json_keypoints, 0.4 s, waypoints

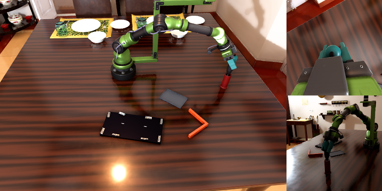R 201 638 172, 17 55 -82, 96 -29 1, 40. Camera 1111 41 865, -71 6 -70, 9 100 0
{"arm": {"points": [180.2, 572.3, 269.5, 172.6, 647.0, 171.4, 229.6, 629.8, 171.8]}}

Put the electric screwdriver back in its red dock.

{"arm": {"points": [180.1, 573.9, 262.2, 177.5, 647.3, 164.1, 225.0, 632.7, 164.5]}}
